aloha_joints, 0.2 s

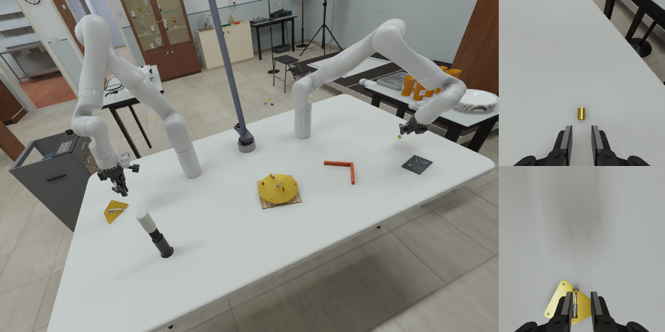R joints -96 21 -42 128 33 38 117, 180 -624 130, -5 -10 -99, 100 -7 -4, 20. L joints -27 55 11 76 20 70 47, 395 713 65, -51 22 -83, 39 92 1, 22. Camera 1062 -295 749, -75 20 -63, 36 92 -14
[-0.464, 0.968, 0.198, 1.319, 0.354, 1.220, 0.823, 0.26, -1.681, 0.361, -0.729, 2.229, 0.568, 0.656, 2.036, 0.24]

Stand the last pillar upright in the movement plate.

[-0.464, 0.968, 0.198, 1.320, 0.354, 1.220, 0.823, 0.26, -1.596, 0.415, -0.573, 2.222, 0.763, 0.556, 1.888, 0.24]
